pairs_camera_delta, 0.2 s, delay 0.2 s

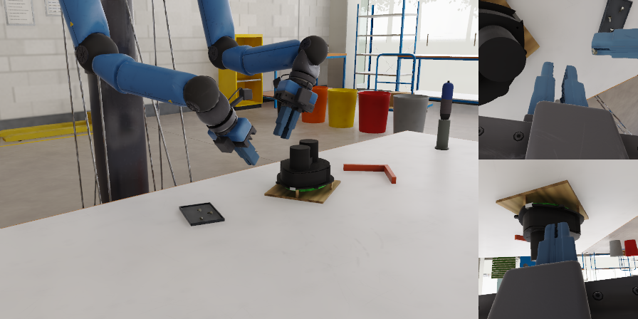R 30 -4 1094, 49 60 63, -76 -7 65, 2. L 108 -68 1140, -36 93 -6, -84 -35 -42, 13. Base. Camera 389, -1 -97 -25

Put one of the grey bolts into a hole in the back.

R: position x=+18 y=-13 z=+9 rotation rx=+6.8 ry=+8.8 rz=+3.5 grip=-2 | L: position x=-2 y=+1 z=-1 rotation rx=-18.3 ry=+28.6 rz=+2.0 | base forward=+0 left=+0 turn_left=+0.0
